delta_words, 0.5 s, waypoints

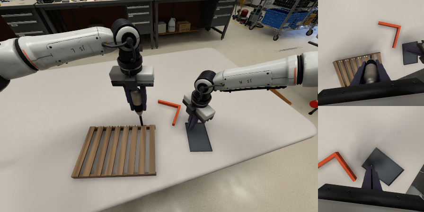R 150 516 336, -1 100 0, 50 1 -86, 2. L -80 377 336, 1 100 -1, 100 -1 -2, 36. Base. Head 1 48. Camera 544, 0 74 67, 100 0 0

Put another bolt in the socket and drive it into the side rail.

R left 34 up 20 near 25 tipaway 2 ccw 29 tipleft 7 close 2 L down 5 cw 1 close 10 B500500500
